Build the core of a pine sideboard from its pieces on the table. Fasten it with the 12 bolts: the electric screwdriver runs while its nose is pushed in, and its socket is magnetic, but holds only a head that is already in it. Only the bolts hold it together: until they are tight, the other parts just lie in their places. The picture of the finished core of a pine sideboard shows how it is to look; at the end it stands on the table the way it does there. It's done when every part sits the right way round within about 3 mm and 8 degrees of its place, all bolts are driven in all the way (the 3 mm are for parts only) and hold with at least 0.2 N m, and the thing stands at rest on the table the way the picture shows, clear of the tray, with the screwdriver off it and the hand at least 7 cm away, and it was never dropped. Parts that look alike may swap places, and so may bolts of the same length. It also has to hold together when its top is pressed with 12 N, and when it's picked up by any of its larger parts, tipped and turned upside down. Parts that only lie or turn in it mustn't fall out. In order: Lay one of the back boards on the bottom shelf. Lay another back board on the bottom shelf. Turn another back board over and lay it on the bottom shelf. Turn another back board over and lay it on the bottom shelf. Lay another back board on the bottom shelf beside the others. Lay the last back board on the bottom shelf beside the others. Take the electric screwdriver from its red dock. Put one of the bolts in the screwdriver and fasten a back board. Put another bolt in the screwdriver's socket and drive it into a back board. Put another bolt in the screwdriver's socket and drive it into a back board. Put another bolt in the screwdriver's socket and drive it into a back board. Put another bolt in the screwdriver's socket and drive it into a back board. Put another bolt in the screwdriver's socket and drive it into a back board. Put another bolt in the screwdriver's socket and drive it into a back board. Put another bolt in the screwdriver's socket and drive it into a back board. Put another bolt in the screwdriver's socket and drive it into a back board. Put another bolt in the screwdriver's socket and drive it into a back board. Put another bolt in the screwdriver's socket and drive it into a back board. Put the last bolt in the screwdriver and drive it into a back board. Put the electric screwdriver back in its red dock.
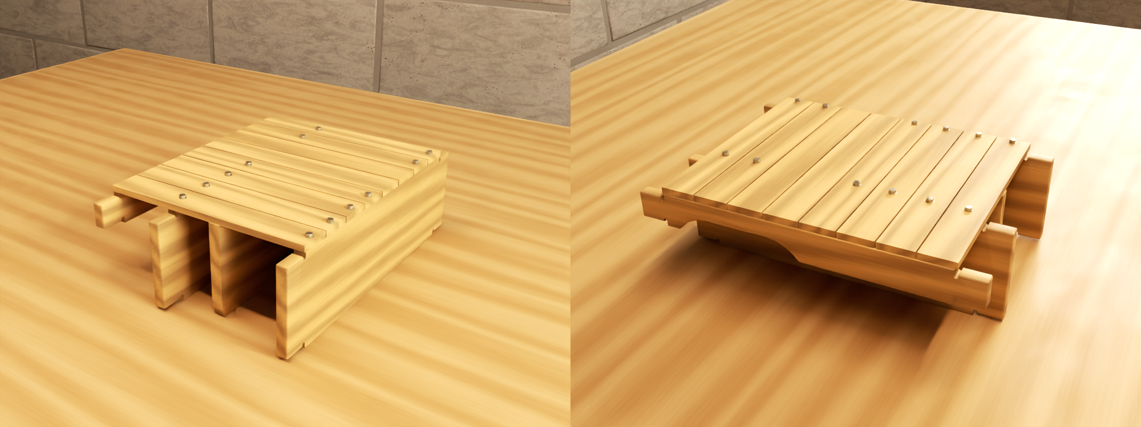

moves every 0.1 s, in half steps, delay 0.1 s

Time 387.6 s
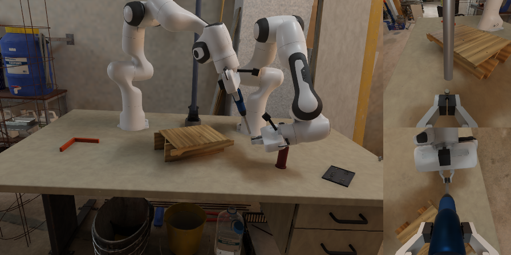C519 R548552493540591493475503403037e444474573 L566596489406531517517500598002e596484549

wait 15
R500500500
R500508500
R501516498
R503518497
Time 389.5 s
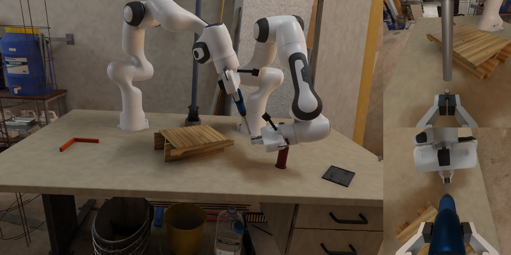C519 R548553493540591493475503403037e445474572 L566596489406531517517500598002e596484549

R503516497
R504512499
R502508499 L500498500
R504502499 L500500500
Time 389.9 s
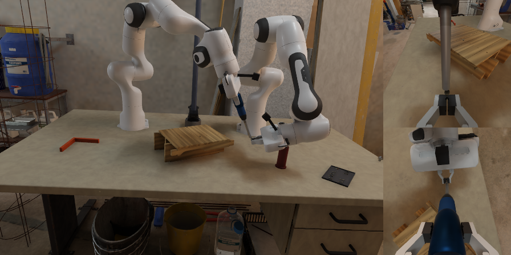C519 R549557492540591493475503403037e446475571 L566596489406531517517500598002e596484549

R504502499 L500498500
R506502500
R506500500
hold
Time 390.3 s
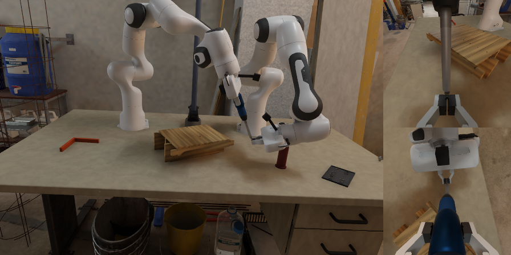C519 R550557492540591493475504403037e446476571 L566596489406531516517500598002e596484549

R504502499 L498498501499500498500
L500498500499500490500
R502504499 L500496500497500482500
R501506498 L500496500495500476500
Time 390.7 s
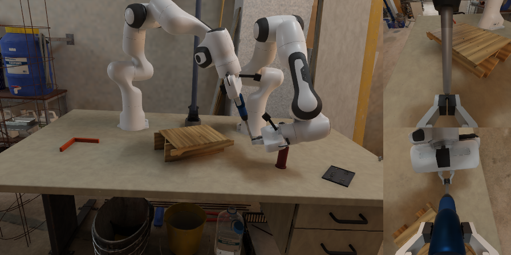C519 R550557492540592493475504403037e446476570 L566596489408536516517499599002e595482552

R502512499 L500496500495500476500
R504514499 L498496501497502482500
R504512499 L498496501496502487500
R504512499 L496496501
